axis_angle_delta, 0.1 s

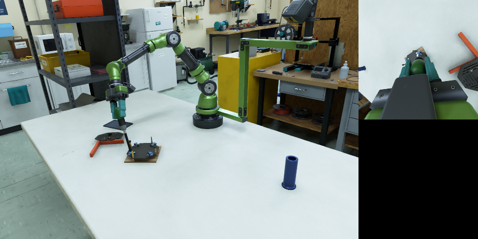R 509 -34 190, 27 47 -84, 40 -85 -34, 36. Camera 946 965 590, -56 -73 -38, -77 63 -6

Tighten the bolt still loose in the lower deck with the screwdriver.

position: 0.0 0.4 0.5; rotation: -0.56 -0.14 0.82 2.5; gripper: 0.0
